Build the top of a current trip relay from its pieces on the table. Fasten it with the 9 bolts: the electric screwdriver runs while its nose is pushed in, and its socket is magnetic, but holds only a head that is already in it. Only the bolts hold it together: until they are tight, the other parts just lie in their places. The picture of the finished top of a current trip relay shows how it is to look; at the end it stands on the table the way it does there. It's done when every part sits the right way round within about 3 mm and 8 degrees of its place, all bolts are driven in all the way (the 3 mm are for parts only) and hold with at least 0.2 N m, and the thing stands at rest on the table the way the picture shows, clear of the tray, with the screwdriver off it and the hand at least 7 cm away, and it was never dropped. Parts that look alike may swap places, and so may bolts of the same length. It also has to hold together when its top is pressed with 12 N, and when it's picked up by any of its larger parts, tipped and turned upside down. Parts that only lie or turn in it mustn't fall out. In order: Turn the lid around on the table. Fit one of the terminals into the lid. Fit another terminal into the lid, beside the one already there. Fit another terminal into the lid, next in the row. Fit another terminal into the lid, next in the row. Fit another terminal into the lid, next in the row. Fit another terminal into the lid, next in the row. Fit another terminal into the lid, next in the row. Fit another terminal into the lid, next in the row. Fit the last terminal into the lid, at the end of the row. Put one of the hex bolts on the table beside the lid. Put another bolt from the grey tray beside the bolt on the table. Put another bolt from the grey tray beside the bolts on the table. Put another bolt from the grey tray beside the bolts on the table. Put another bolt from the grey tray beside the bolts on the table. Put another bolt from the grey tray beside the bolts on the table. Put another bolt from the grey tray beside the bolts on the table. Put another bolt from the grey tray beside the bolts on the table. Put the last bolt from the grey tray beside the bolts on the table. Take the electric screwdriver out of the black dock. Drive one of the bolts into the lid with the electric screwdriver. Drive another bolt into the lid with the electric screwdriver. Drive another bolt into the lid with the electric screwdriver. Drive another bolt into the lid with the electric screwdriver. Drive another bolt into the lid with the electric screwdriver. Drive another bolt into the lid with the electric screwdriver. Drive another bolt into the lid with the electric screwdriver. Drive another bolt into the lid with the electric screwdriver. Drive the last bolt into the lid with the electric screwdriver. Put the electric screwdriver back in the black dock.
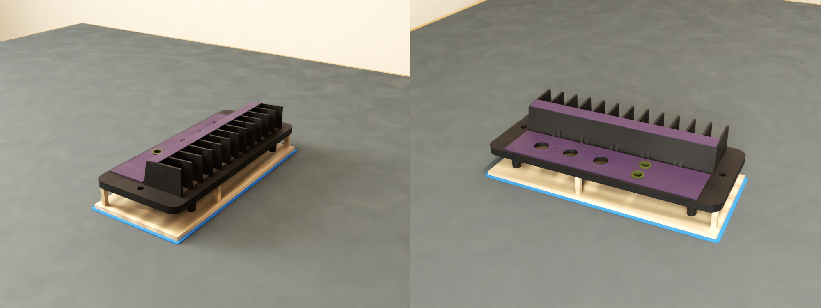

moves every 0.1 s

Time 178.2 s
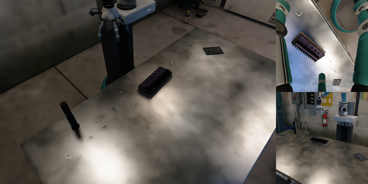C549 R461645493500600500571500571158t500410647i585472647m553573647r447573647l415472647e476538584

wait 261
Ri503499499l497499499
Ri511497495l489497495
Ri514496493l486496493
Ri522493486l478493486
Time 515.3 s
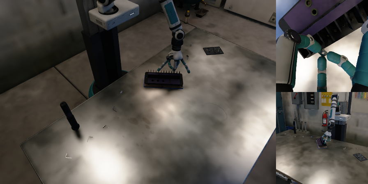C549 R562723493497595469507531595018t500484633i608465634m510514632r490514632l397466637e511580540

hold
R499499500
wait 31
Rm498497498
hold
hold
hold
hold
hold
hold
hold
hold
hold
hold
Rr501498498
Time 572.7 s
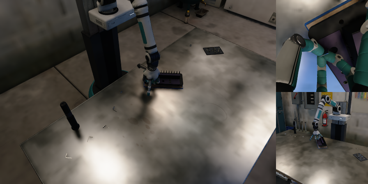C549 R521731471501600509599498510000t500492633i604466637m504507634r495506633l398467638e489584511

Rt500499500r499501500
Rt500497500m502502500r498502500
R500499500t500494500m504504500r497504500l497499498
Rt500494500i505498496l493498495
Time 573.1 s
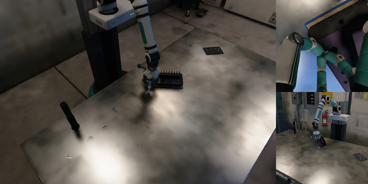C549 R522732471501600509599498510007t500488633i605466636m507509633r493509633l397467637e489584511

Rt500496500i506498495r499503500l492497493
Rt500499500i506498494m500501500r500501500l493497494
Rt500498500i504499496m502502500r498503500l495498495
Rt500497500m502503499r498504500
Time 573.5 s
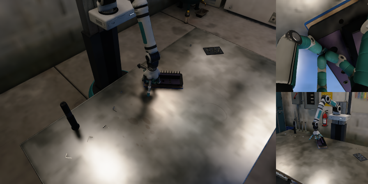C549 R522732471501600509599498510012t500486633i609464633m508511633r492511633l390464631e489584511

Ri503499498l498499498
Rr499502500
Ri504499496
Rt500499500
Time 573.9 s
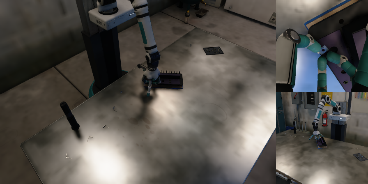C549 R522732471501600509599498510018t500483633i611464630m510514632r490514633l387463629e489584511

Rt500496500m503503500r497503500
Rt500495500m503504500r497504500
hold
hold
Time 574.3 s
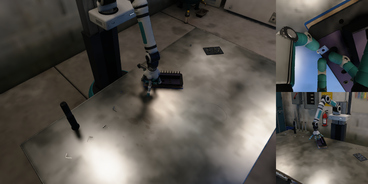C549 R522732471501600509599498510026t500479633i613463629m512517632r488517633l387463629e489584511

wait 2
Rt500497500m502503500r498503500
hold
Rt500497500
hold
R499498501
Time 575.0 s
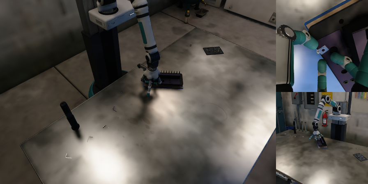C549 R522732471501600509599498510034t500475633i613463629m515520632r485520633l387463629e489584511

R498497501
R498493501
R499488501501499500500
R499484501501496500500
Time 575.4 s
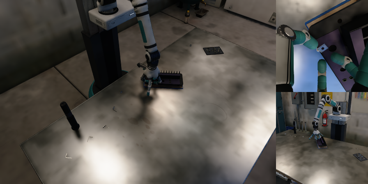C549 R521729471501600510599498511035t500475633i613463629m515520632r485521633l387463629e488582512

R498483501500490499500
R498486501500475497500
R499490500501460496500
R500495500501451495500
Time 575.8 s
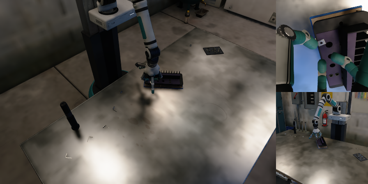C549 R521723471501599511590494544035t500475633i613463629m515521632r485521633l388463629e487578514

R500497500501448494500
R499498500501454495500
R499499500501463496500
R499499500501468497500
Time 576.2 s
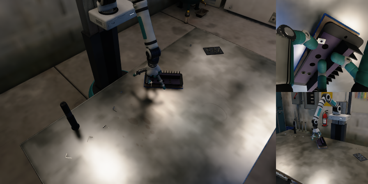C549 R521723471500599513543488590035t500475633i613463629m515521632r485521633l388463629e487579514

R499499500501470497500
R501500500500474497500
R501503499500479497500
R501505499500488498500
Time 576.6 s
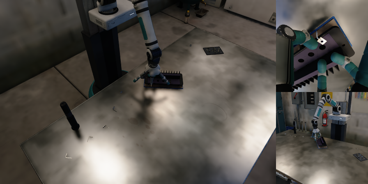C549 R522723471499599514505486599035t500475633i613463629m515521632r485521633l388463629e487580513

R501506500
R500504501500499500500
hold
R499499500
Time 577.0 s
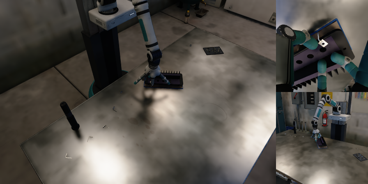C549 R522725471499599514501486599035t500475633i613463629m515521632r485521633l388463629e488581512

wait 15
Rt500501500r500499500
R499501500500499500500
R499504500500496500500t500504498i498500502m498498499r502497498l501501502
R499509501500492500500t500506496i495501505m497496497r504496497l505502505
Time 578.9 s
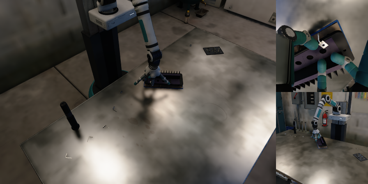C549 R522726470499599514498486599033t500476633i613463629m515520632r485520633l387463629e488582512

R498512502500489500500t500508495i494502505m495493496r505494496l506502505
R498512502500491500500i494502505l508502507
R499510502499495499500t500496503i503499497m501501502r498502502l496499496
R499507502l495498495
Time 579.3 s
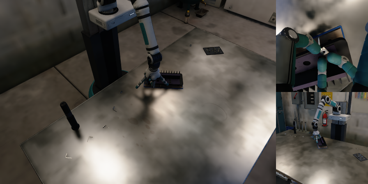C549 R522732471498599513486487598023t500481630i609465633m511516630r489516630l394464635e490586511

R498506502500499500500l494499495
Rl494500495
R499502502l494500495
Rm501501501r499502502l494500495
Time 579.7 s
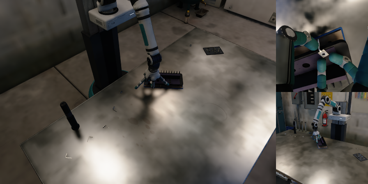C549 R522732471498599514486486598028t500477632i612463629m513518632r487517631l389463631e490587510

Rt500501500l494500494
Rt500504500m499498501r502499501l498500498
Rt500505500m498497501r503498501
Rt500505500r503498501
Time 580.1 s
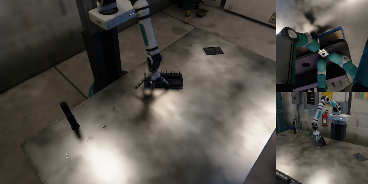C549 R522732471498599514486486598023t500481632i612463629m512516632r489515632l388463630e490587510

Rt500505500m497497501r503497501
Rm497497501
Rt500502499i499500501m499499500r501499500l500501500
Rt500503497i496501504m499498498r501498498l502501502
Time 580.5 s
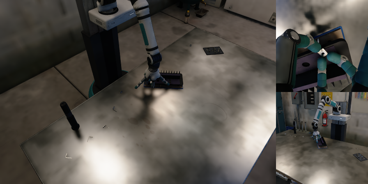C549 R522732471497599513486486598018t500483633i612463629m510514632r490514632l388463630e490586511

Rt500504497i494502505m498497498r502497498l502501502
Ri495502504l503502503
hold
Ri496501503l503502503
hold
